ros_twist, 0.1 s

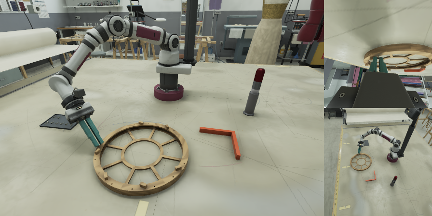R 497 -162 43, 36 62 -70, -86 51 2, 6. Camera 882 136 418, -85 -17 -49, -19 98 -1

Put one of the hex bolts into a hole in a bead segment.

twist: {linear: {x: 0.001, y: -0.001, z: -0.005}, angular: {x: 0.10, y: -0.04, z: 0.00}}
gripper: {position: 0.000}
